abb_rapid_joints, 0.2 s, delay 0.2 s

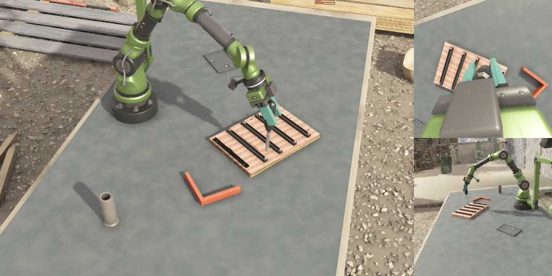R joints 2 26 -20 90 12 47 -41, 533 -137 189, 47 -3 -88, -8 -100 -1, 34. Camera 716 -1380 1203, -23 71 -66, 96 29 -2
MoveAbsJ [2.2,26.1,-19.7,89.6,11.7,46.8,-40.8], vmax, fine, tool0;
g_MoveTo 34.3;

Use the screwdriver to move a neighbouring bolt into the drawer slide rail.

MoveAbsJ [5.3,27.0,-18.5,89.9,14.1,45.5,-44.1], vmax, fine, tool0;
g_MoveTo 0.0;
